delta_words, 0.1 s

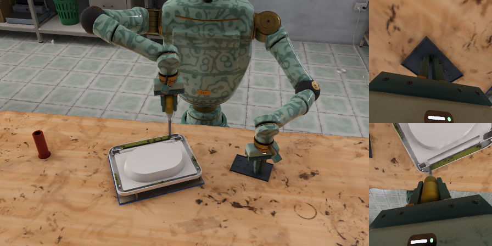R -58 746 1087, 0 100 0, -99 0 -14, 33. L 279 922 930, 0 100 0, -99 1 -15, 10. Base. Camera 937, 0 60 80, 100 0 0

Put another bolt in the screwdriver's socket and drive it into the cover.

R right 0 tipaway 0 close 33 L right 0 close 10 B500500500
